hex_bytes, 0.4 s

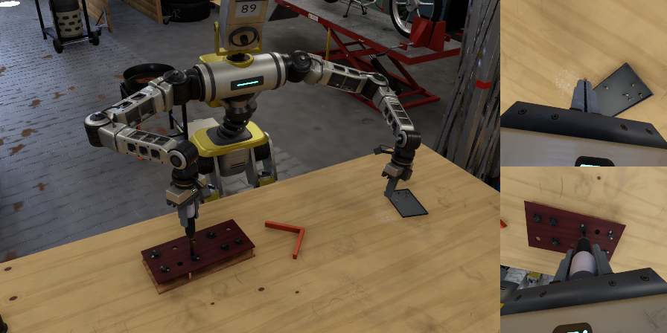R -165 841 1020, 1 100 1, -57 1 -82, 34. L 481 972 1315, -17 98 -7, 72 18 67, 2. Base. Camera 1794, 0 55 84, 100 0 0

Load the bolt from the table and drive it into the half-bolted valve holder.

800800800800800800FFF95339D898AD59774A1FF5800800800
